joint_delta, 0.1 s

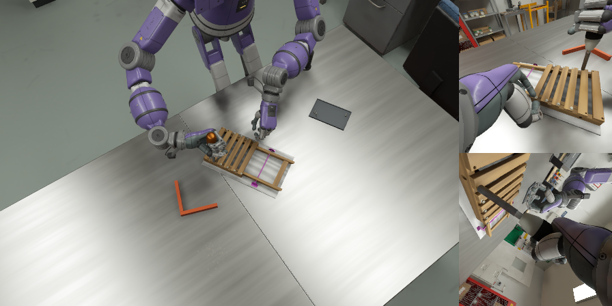R joints 15 55 0 78 -28 62 -16, 488 -371 167, 97 26 -3, -26 96 -5, 0, tips 36 65 102, 20 37 70, 6 35 70, -9 32 63. L joints 55 3 -67 89 16 -58 60, 421 -204 57, -14 -40 -91, -94 34 0, 3, tips 18 -34 107, 18 -60 108, 7 -44 74, -10 -40 66. Torso joints 458. Base. Camera 899 -590 1100, -39 22 -89, 55 84 -3

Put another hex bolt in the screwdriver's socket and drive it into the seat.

R506490498488499508489500t498506497i502509485m501510487r499512489 L501499500499501500500499t500500500i500500500m500500500r500500500
